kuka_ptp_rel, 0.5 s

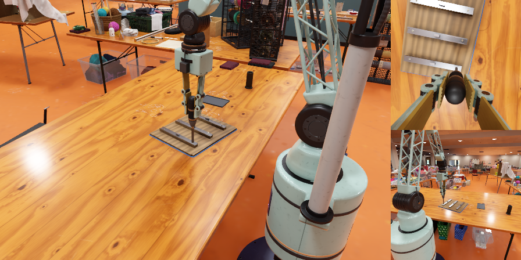R joints 5 13 136 1 31 96, 506 -40 179, 1 0 -100, -98 19 -1, 35. Torso joints 5. Base. Camera -7 943 728, 39 -77 -50, -89 -46 1

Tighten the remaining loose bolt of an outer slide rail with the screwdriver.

PTP_REL {A1 -0.04, A2 0.14, A3 -0.02, A4 0.01, A5 -0.12, A6 0.04}
GRIP(0.0)
